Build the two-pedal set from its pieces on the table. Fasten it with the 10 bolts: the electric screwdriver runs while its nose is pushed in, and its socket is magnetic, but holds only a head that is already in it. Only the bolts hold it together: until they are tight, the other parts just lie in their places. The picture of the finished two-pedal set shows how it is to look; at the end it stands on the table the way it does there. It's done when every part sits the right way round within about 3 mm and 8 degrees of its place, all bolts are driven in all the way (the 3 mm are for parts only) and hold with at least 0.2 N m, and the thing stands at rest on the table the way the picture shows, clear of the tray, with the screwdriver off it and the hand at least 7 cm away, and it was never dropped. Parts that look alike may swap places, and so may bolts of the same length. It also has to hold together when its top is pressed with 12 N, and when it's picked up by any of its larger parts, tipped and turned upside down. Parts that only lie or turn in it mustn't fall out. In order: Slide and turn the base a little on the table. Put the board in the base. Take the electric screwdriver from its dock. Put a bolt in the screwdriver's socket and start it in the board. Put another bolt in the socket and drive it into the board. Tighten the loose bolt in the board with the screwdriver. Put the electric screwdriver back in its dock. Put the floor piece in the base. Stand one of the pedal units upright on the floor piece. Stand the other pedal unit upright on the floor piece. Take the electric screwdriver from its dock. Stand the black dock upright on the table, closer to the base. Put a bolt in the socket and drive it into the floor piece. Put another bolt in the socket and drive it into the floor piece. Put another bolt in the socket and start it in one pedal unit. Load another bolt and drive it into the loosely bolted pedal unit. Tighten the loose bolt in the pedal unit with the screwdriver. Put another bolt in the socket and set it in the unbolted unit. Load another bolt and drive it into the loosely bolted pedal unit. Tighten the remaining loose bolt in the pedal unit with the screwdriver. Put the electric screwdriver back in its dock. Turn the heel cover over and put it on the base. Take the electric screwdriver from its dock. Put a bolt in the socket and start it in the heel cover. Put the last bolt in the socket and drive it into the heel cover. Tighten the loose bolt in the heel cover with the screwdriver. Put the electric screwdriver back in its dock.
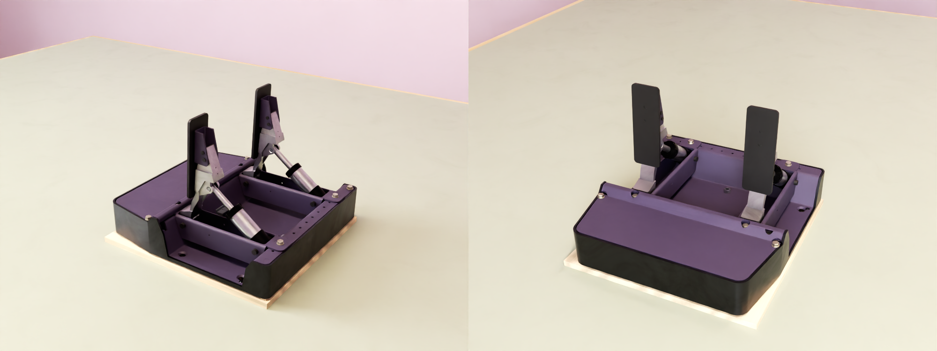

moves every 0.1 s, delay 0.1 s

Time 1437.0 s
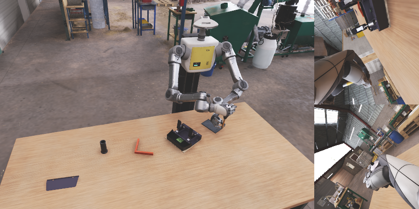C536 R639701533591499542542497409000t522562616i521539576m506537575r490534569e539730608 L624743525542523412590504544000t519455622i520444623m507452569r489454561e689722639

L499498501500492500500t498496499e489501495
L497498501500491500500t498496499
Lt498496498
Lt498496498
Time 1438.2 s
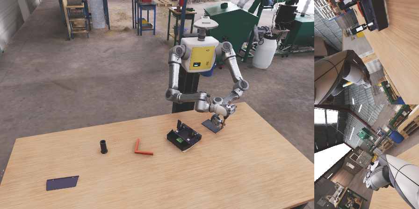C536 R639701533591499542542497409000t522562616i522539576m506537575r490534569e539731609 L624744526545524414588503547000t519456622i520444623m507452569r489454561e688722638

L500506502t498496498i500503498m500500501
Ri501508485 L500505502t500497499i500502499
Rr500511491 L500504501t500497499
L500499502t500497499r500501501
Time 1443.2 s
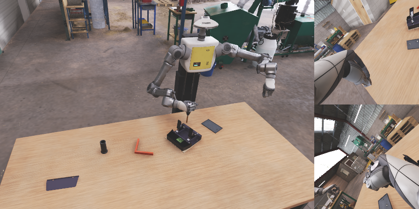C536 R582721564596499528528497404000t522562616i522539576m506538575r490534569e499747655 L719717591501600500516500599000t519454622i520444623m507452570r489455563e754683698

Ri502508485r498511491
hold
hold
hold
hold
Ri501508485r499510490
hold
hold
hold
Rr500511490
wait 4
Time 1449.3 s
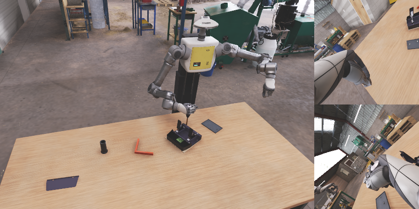C536 R582727564596499528528497404000t522562616i522539576m506537575r490534569e500748657 L719717591501600500516500599000t519454622i520444623m507452570r489455563e754683698

R499501501r499511491
R499501501
hold
hold
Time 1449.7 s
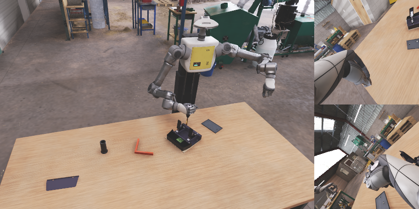C536 R582727564596500528528497404000t522562616i522539576m506538575r490534569e500748657 L719717591501600500516500599000t519454622i520444623m507452570r489455563e754683698

Ri500508485
Rm499509489
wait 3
Rm500509488
hold
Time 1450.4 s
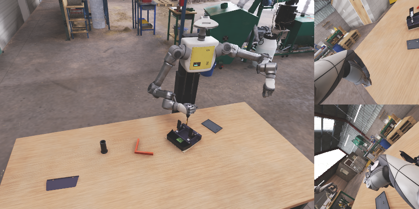C536 R582727564596500528528497404000t522562616i521539576m506538575r490534569e500748657 L719717591501600500516500599000t519454622i520444623m507452570r489455563e754683697

hold
Rr499510490
Ri501508485
hold
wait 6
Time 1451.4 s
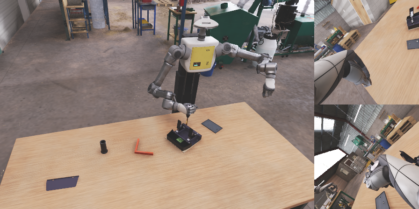C536 R582727564596500528528497404000t522562616i521539576m506538575r490534569e500748657 L719717591501600500516500599000t519454622i520444623m507452570r489455563e754683697

hold
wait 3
R498499500
R498497500
R498497500
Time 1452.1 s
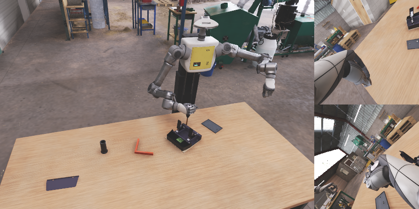C536 R582727564596500528528497404000t522562616i521539576m506538575r490534569e500748657 L719717591501600500516500599000t519454622i520444623m507452570r489455563e754683697

R499496500
Rm501508488
hold
R499499501 L500499501
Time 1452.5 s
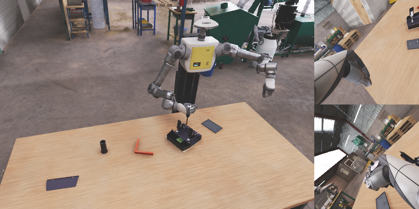C536 R582726564596499528528497404000t522562616i521539576m506538575r490534569e500748656 L719717591501600500516500599000t519454622i520444623m507452570r489455563e754683698

R500500501
R500501502
R500502502m500509488
hold
hold
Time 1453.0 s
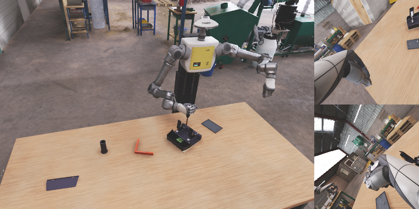C536 R582727564596499528528497404000t522562616i521539576m506538575r490534569e500748657 L719717591501600500516500599000t519454622i520444623m507452570r489455563e754683698

hold
Rr500510490
hold
hold
Rm499509488
hold
hold
hold
Rr499510490
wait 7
Rm500509488
hold
hold
hold
hold
R498500500r499510490
R498498500
R498497500
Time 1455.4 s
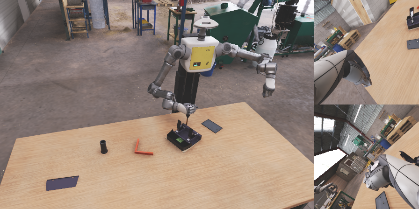C536 R582727564596500528528497404000t522562616i521539576m506538575r490534569e500748657 L719717591501600500516500599000t519454622i520444623m507452570r489455563e754683697

R498496500
hold
hold
hold
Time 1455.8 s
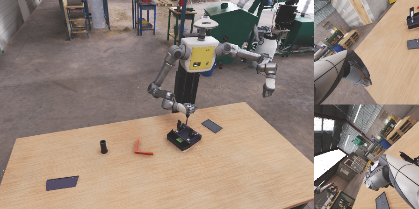C536 R582726564596499528528497404000t522562616i521539576m506538575r490534569e500748656 L719717591501600500516500599000t519454622i520444623m507452570r489455563e754683697

R499500501
R499501501
R499501502
hold
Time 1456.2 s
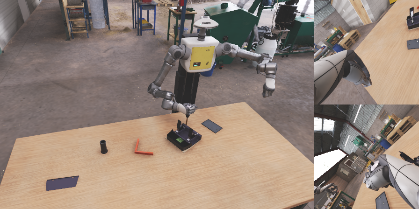C536 R581727564596499528528497404000t522562616i521539576m506538575r490534569e500748657 L719717591501600500516500599000t519454622i520444623m507452570r489455563e754683698

R500500501
hold
R499499501
hold
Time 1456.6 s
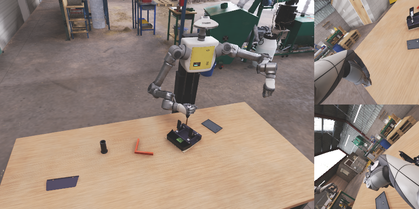C536 R582727564596499528528497404000t522562616i521539576m506538575r490534569e500748657 L719717591501600500516500599000t519454622i520444623m507452570r489455563e754683698

hold
hold
hold
hold
R500499501
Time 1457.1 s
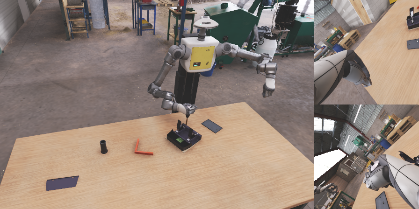C536 R582727564596499528528497404000t522562616i521539576m506538575r490534569e500748657 L719717591501600500516500599000t519454622i520444623m507452570r489455563e754683698

Rm501509488
hold
R500499501
hold
R501499502r499511491
hold
Rm500508488
R500499501
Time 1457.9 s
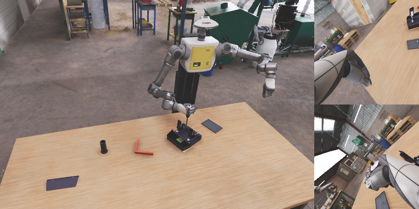C536 R582727564596500528528497404000t522562616i521539576m506538575r490534569e500749657 L719717591501600500516500599000t519454622i520444623m507452570r489455563e754683698

hold
hold
hold
Rm499509488
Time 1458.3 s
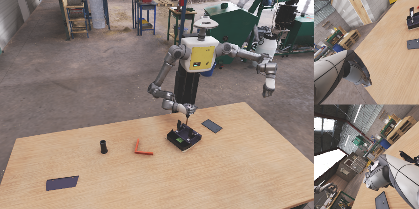C536 R582727564596500528528497404000t522562616i521539576m506538575r490534569e500749657 L719717591501600500516500599000t519454622i520444623m507452570r489455563e754683698

hold
hold
hold
hold
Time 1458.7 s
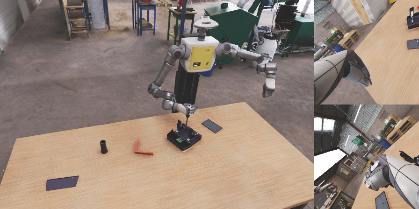C536 R582727564596500528528497404000t522562616i521539576m506538575r490534569e500749657 L719717591501600500516500599000t519454622i520444623m507452570r489455563e754683698

hold
Ri502508485
Rr499510490
Rm500508487
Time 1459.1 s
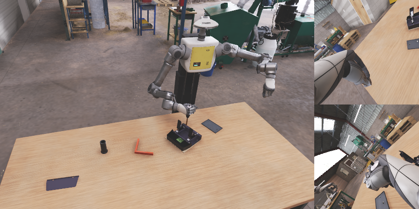C536 R582727564596500528528497404000t522562616i522539576m506538575r490534569e500749657 L719717591501600500516500599000t519454622i520444623m507452570r489455563e754683698

hold
Ri501508485
hold
hold
